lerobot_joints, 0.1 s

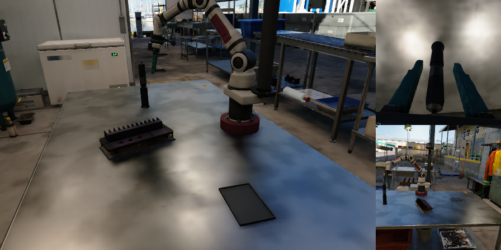R joints 57 34 78 -10 69 -64, 302 -402 202, 19 -5 -98, 26 96 0, 52. Camera 518 965 480, -25 -88 -40, -96 29 -2
{"j1.pos": 56.7, "j2.pos": 34.5, "j3.pos": 78.1, "j4.pos": -10.4, "j5.pos": 69.1, "j6.pos": -64.4, "grip.pos": 65}

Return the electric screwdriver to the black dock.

{"done": true}
